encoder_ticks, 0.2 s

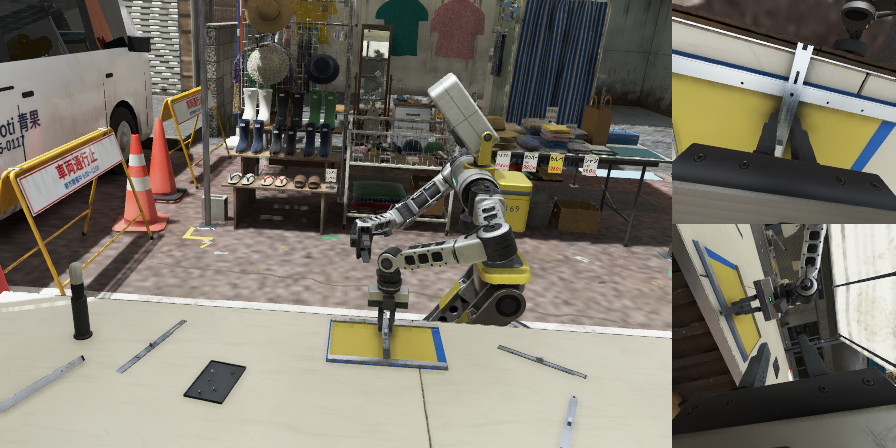R joints 42 6 -63 82 -59 37 -168, 387 211 911, -12 99 0, 1 0 100, 40. L joints 88 90 -112 113 -99 69 -64, 318 428 779, 0 0 -100, -100 -4 0, 18. Torso joints 350. Base. Camera 381 1866 1608, 6 -94 -34, -100 -8 5
2531,2122,1333,2979,1373,2471,140,40,3053,3077,778,3332,916,2828,1321,18,350,0,0,2048

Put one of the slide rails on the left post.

2531,2122,1333,2980,1372,2471,140,40,3050,3075,776,3331,914,2824,1322,0,350,0,0,2048
